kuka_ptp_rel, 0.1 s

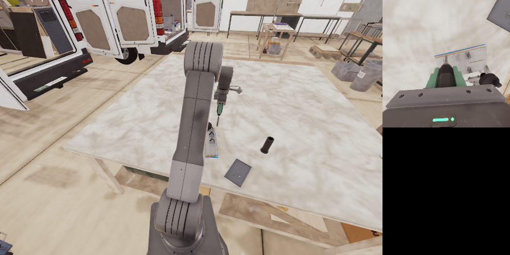R joints 21 48 60 1 72 -93, 610 -280 207, 0 1 -100, -95 31 0, 32. Torso joints 449. Base. Camera -85 -12 736, 72 -10 -68, -13 -99 0

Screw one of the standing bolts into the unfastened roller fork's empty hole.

PTP_REL {A1 -0.81, A2 0.57, A3 0.08, A4 -0.18, A5 -0.69, A6 -1.54}
GRIP(0.0)
